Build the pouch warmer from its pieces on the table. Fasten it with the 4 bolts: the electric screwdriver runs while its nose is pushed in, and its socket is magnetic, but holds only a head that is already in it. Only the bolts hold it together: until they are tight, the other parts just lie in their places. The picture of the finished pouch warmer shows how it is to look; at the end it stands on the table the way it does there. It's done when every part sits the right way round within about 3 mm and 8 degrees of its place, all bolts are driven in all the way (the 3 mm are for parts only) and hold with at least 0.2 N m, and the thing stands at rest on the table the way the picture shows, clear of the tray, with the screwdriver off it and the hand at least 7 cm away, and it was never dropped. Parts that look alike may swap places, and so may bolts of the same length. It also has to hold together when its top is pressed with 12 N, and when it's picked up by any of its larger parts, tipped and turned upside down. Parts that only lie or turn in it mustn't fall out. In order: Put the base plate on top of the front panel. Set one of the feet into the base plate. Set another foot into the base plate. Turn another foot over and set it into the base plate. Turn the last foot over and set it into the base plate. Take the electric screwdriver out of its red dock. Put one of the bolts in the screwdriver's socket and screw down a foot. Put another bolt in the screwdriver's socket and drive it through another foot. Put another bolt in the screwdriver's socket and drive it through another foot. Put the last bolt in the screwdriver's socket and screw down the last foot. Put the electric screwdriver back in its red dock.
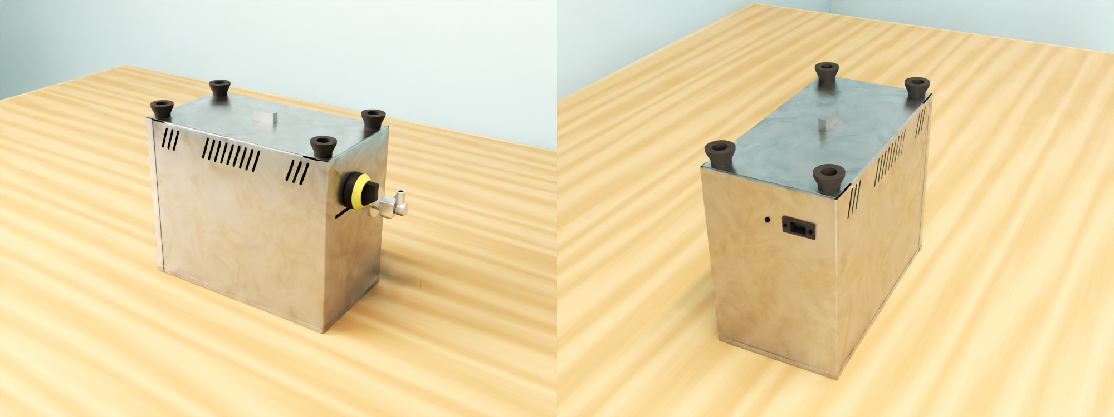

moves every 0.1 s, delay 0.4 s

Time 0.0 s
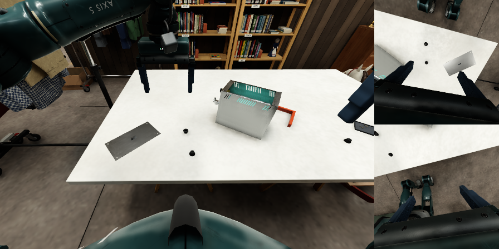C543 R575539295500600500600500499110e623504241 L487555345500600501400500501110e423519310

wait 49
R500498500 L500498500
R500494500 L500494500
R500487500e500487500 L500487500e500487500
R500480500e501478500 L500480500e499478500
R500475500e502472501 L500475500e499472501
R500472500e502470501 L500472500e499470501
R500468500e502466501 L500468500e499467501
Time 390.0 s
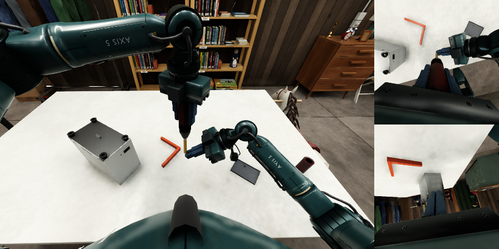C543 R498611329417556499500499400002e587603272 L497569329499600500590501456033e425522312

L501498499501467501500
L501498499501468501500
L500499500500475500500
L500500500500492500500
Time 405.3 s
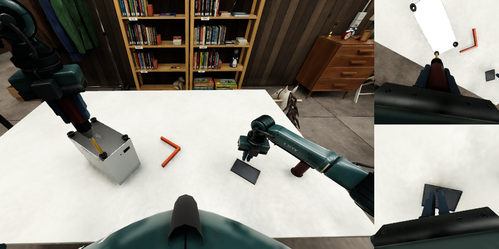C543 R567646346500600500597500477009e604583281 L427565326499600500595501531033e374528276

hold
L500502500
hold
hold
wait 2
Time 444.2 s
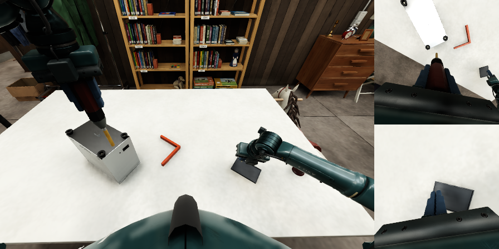C543 R557638343492594534594518471002e612583269 L445555327499600499595501532033e385523289

R461480490485518523500 L552498503
R460480489483518522500 L552498503
R460480489482517521500e484516504 L552499503
R460479489480517520500 L550504502e543494514
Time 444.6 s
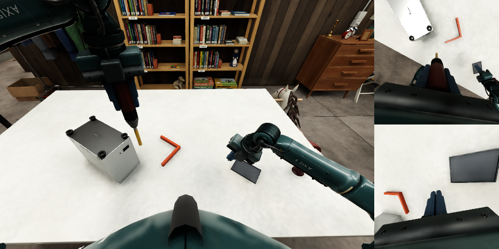C543 R540631339467592523571540442002e608587271 L467556328499600499595501532033e400519300

R461479490479517519500 L545508502
R462478490478516518500 L530512502
R461479490478515518500 L516514501
R462479490478514518500 L505510501
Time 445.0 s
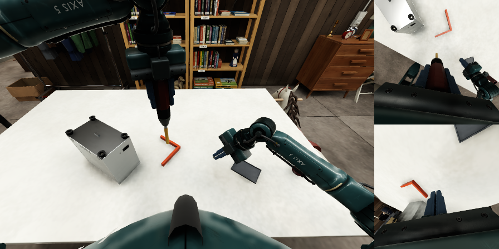C543 R523622335445582512541539417002e601592273 L489556329499600499595501532033e418515308

R464481491479513517500
R472484493483511513500
R480489496488508509500
R490494498494504505500
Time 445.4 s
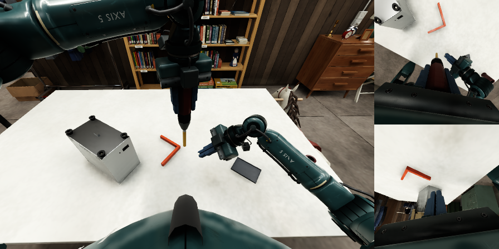C543 R507613331426567502513517402002e594597274 L497561329499600500595501532033e426517310

hold
hold
hold
R500500500
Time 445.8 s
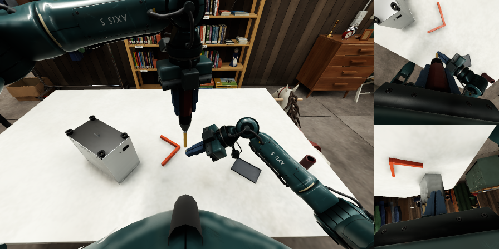C543 R498608329417556500500499400002e589601274 L497561329499600500595501532033e426517310

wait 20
L500500499
L499503498
L499507498
L499508498
L500507499
R500499500 L500505500
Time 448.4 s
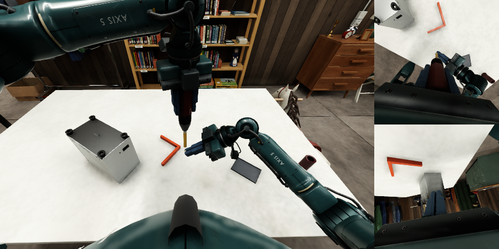C543 R498608329417556500500499400002e588601274 L497562329499600500595501532033e426517310

L500504500
L499502500
hold
hold
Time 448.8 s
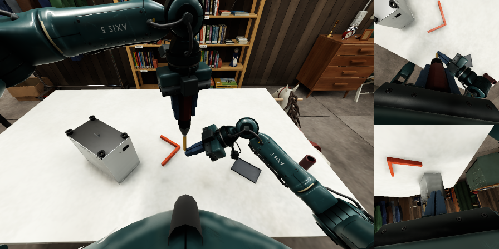C543 R498608329417556500500499400002e588601274 L497565329499600500595501532033e425519311

hold
hold
hold
hold
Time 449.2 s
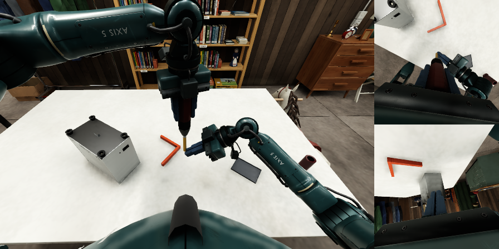C543 R498608329417556500500499400002e588601274 L497566329500600500595500532033e425519311

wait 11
L500500500500505500500
L499500499500511500500
L500500499500516500500
L500500499500519500500
L501500499500524500500
L502500500500527500500
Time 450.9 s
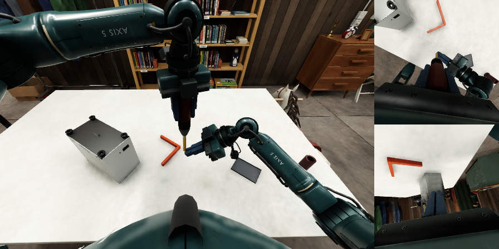C543 R498608329417556500500499400002e588601274 L497566329500600500597500525033e425519311

L501500500500530500500
L500500500500532500500
L500500500500533500500
L500498501499534500500
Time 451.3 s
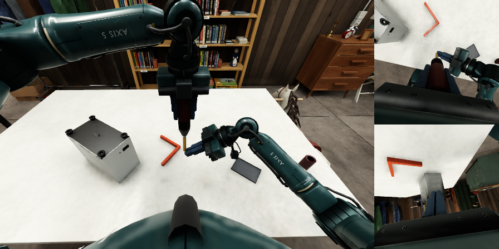C543 R498608329417556500500499400002e588601274 L497566329499600500600501492033e425521311

L501498501499533500500
L501498499500531500500
L500499499500517499500
L500500500500499499500
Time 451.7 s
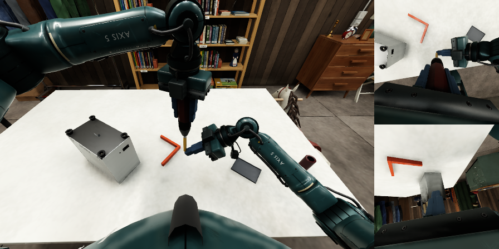C543 R498608329417556500500499400000e588601274 L497566329499600500585501447033e425523312

L500500500500492500500
L501498499
hold
hold
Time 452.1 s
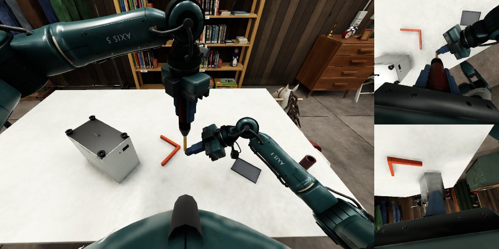C543 R498608329417556500500499400000e589601274 L497566329499600500570501429033e425524312

L499498499500500499500
hold
hold
L500499500
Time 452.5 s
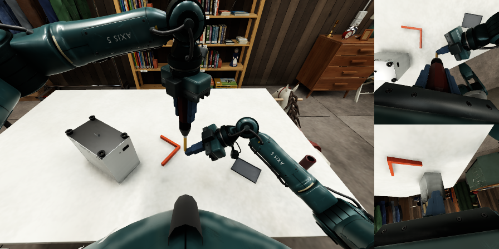C543 R498608329417556500500499400000e588601274 L497566329499600500573501431033e426524312

hold
hold
hold
hold
